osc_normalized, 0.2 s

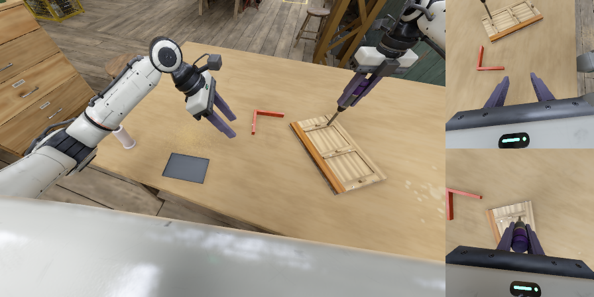R 635 -355 147, 1 0 -100, 5 -100 0, 29. L 479 31 136, 5 -57 -82, -100 -8 0, 60. Base. Camera 139 10 520, 54 8 -84, 14 -99 0

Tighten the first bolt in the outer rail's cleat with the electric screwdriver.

[0.001, -0.005, -0.016, 0.000, 0.000, 0.000, 1.00, 0.000, 0.000, 0.000, 0.000, 0.000, 0.000, 0.06, 0.000, 0.000, 0.000]
